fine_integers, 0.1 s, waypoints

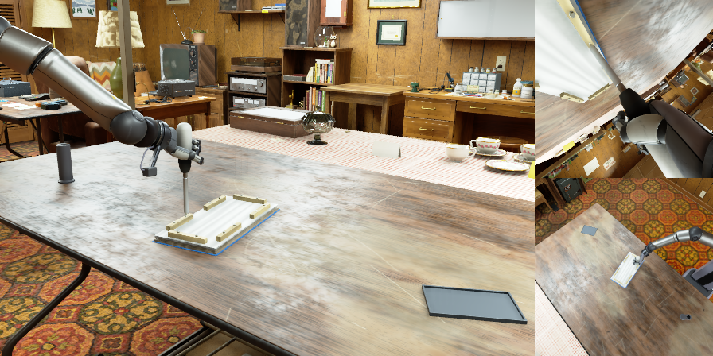R 545 -618 171, 73 -66 -20, 57 74 -36, 0, tips 31 54 86, 17 30 60, 4 29 62, -8 25 60. Base. Camera -271 -1397 438, 77 58 -27, 60 -80 1
54511,-61773,17119,3281,18122,-7953,0,3076,5449,8619,1664,3006,5986,441,2882,6190,-766,2547,5954,0,0,0

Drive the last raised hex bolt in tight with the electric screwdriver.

54511,-61773,16719,3276,18002,-7926,0,2873,6089,8243,1563,3705,4285,540,3508,4010,-819,3381,3794,7,72,1
